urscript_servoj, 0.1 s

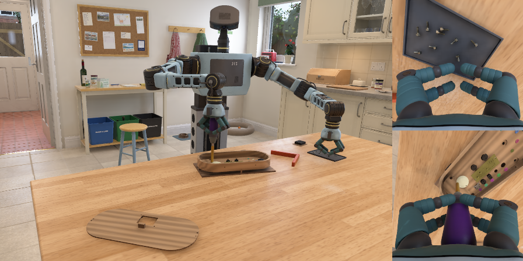R joints 75 48 -77 94 80 -92 4, 510 -232 901, 1 -1 -100, 77 64 1, 5, tips 19 -11 108, 19 11 108, -19 13 108, -19 -13 108. L joints 54 42 -59 66 63 -85 -123, 550 338 778, -2 2 -100, 78 63 0, 7, tips 19 12 109, 19 -12 109, -19 -12 109, -19 12 109. Torso joints 671. Base. Camera 1621 -702 1228, -91 32 -25, 33 94 2
servoj([1.3108, 0.8447, -1.3399, 1.6407, 1.3877, -1.6104, 0.0723]) # right
rq_move(243) # right
set_thumb([0.019, -0.011, 0.108]) # right
set_index([0.019, 0.011, 0.108]) # right
set_middle([-0.019, 0.013, 0.108]) # right
set_ring([-0.019, -0.013, 0.108]) # right
servoj([0.9461, 0.7309, -1.0229, 1.1451, 1.1067, -1.4899, -2.1553]) # left
rq_move(238) # left
set_thumb([0.019, 0.012, 0.109]) # left
set_index([0.019, -0.012, 0.109]) # left
set_middle([-0.019, -0.012, 0.109]) # left
set_ring([-0.019, 0.012, 0.109]) # left
set_torso([0.671])
set_base([0.000, 0.000, 0.0000])

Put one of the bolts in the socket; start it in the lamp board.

servoj([1.3103, 0.8411, -1.3397, 1.6362, 1.3896, -1.6100, 0.0717]) # right
rq_move(255) # right
set_thumb([0.019, -0.001, 0.101]) # right
set_index([0.019, -0.002, 0.097]) # right
set_middle([-0.019, -0.004, 0.093]) # right
set_ring([-0.019, 0.003, 0.094]) # right
servoj([0.9468, 0.7298, -1.0230, 1.1434, 1.1065, -1.4902, -2.1559]) # left
set_base([0.000, 0.000, -0.0001])
